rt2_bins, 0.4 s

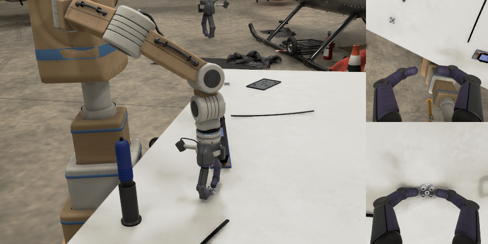R 372 -502 -2, 0 0 -100, 42 91 -1, 31, tips 0 -24 130, 0 23 130. L 429 240 262, 0 0 -100, 22 -98 0, 35, tips 0 26 130, 0 -26 131. Base. Camera 320 -1413 558, -1 93 -37, 100 -1 -6

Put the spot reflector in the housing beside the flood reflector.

0 128 128 129 128 128 128 207 128 131 128 128 123 126 128 128 128 128 128 128 185 128 128 128 128 128 128 128 128 128
